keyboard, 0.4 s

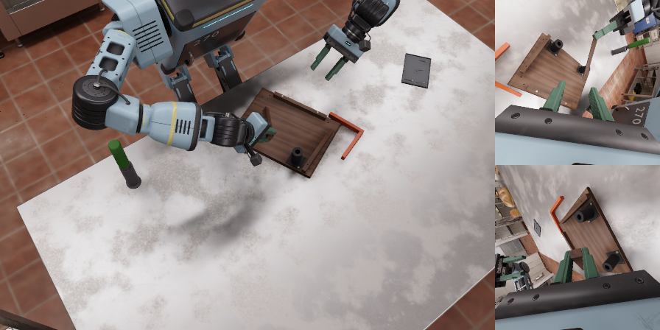R 70 1021 663, 57 71 41, -58 71 -40, 19. L 226 947 838, -57 71 -41, -82 -51 26, 46. Base. Camera 1961, 1 88 48, 100 -1 0

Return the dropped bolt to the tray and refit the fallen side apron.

R> a5 f4 w4 i14 e10 j11 x19
